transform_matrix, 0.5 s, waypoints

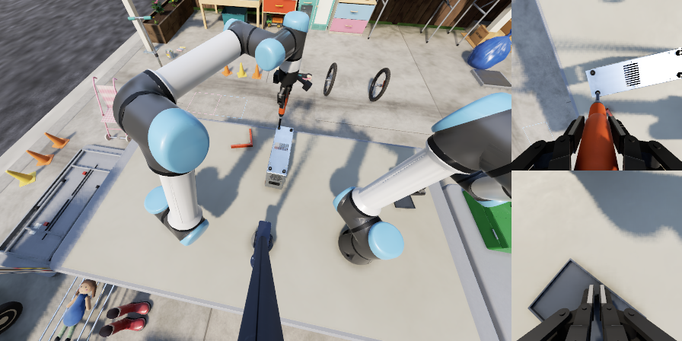R 356 -652 38, -31 31 -90, 71 70 0, 6. L 548 2 338, 0 -1 -100, -96 27 -1, 42. Camera -95 12 846, 48 9 -87, 18 -98 0
right matrix: -0.629 0.714 -0.308 0.356 0.641 0.700 0.315 -0.652 0.441 0.001 -0.898 0.038; gripper: 0.006
left matrix: -0.273 -0.962 0.002 0.548 -0.962 0.273 -0.012 0.002 0.011 -0.006 -1.000 0.338; gripper: 0.042

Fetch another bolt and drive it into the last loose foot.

right matrix: -0.796 0.475 -0.376 0.353 0.428 0.880 0.206 -0.660 0.429 0.003 -0.904 0.040
left matrix: -0.273 -0.962 0.003 0.548 -0.962 0.273 -0.012 0.002 0.011 -0.006 -1.000 0.339; gripper: 0.033
